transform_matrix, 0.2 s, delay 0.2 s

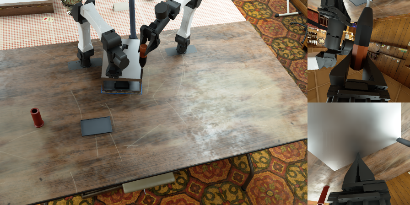R 303 -151 893, 7 11 -99, 48 87 14, 0. L 349 -52 1067, 58 -74 -35, 79 62 0, 34. Camera 1401 -410 2071, -58 25 -78, 29 95 9
right matrix: -0.876 0.476 0.074 0.303 0.482 0.869 0.113 -0.151 -0.010 0.135 -0.991 0.893; gripper: 0.000
left matrix: -0.217 0.786 0.578 0.349 0.271 0.618 -0.738 -0.052 -0.938 -0.004 -0.347 1.067; gripper: 0.034

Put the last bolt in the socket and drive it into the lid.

right matrix: -0.876 0.477 0.074 0.303 0.483 0.869 0.113 -0.151 -0.011 0.135 -0.991 0.893
left matrix: -0.161 0.889 0.428 0.348 0.302 0.458 -0.836 -0.052 -0.940 -0.005 -0.342 1.067; gripper: 0.023
